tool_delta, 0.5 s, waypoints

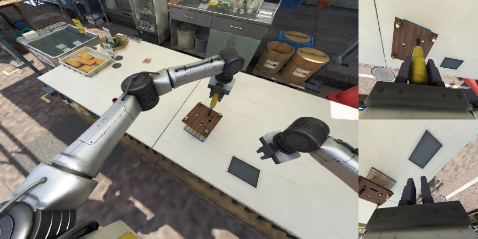R 331 462 135, 0 100 0, 26 0 -97, 15. L 177 423 399, -1 100 0, 87 1 -49, 34. Base. Head 30 58. Camera 692, 0 85 53, 100 0 0

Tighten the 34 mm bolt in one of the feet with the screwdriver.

R500501500 L499500509499500500466
